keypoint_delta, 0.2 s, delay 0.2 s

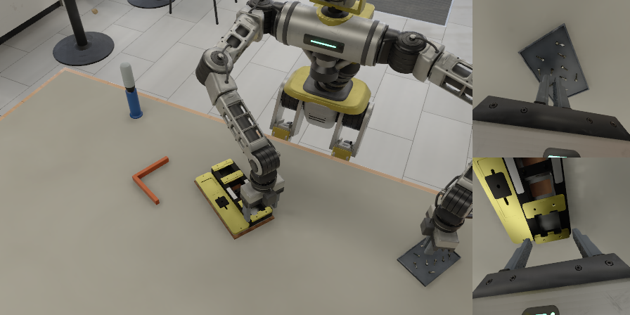R 69 982 704, 0 100 1, 85 0 52, 80. L 516 1000 595, 0 100 1, -12 1 -99, 10. Base. Camera 1799, 0 74 68, 100 0 0

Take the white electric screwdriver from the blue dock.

R485435517497500505504501493 L500500500499500495501500504 B500500500
